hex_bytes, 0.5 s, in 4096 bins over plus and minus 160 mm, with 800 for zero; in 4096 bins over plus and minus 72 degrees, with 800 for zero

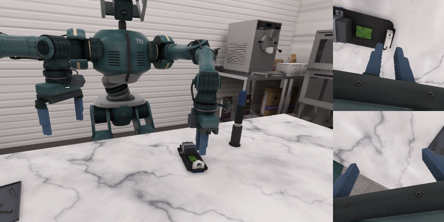R -290 214 518, 0 100 0, -29 0 -96, 110. L 118 291 529, 0 100 -1, 19 -1 -98, 21. Base. Camera 373, 1 31 95, 100 -4 0

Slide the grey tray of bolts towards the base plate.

6A6CF49D48047F7A5D007800800800800800800CF4800800800
